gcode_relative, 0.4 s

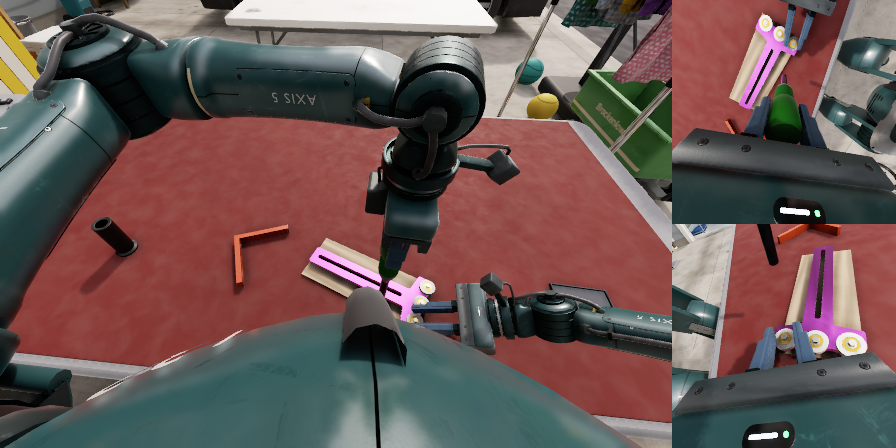R 311 -131 800, 8 89 -46, 100 -9 0, 25. L 322 -51 1014, 1 -1 -100, -100 8 -1, 37. Base. Camera 105 8 1323, 63 6 -78, 10 -100 0

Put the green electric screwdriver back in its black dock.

T1 G91 G1 X-0.1 Y-0.9 Z11.8
T2 G91 G1 X17.8 Y86.7 Z9.8 A0.0 B0.0 C0.0 S14.6
